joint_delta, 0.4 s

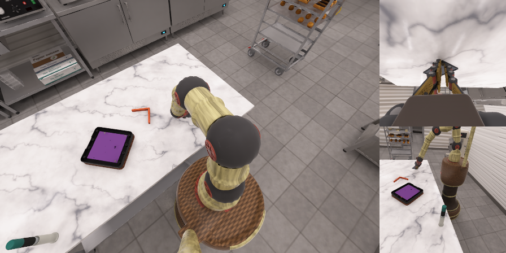R joints 15 13 86 58 -91 32 -38, 533 -290 29, 19 -61 -77, 96 29 0, 8. Torso joints 296. Base. Camera 29 149 1009, 38 -30 -88, -62 -78 0

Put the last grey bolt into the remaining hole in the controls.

R460469462566568493524498 T510 B500500500
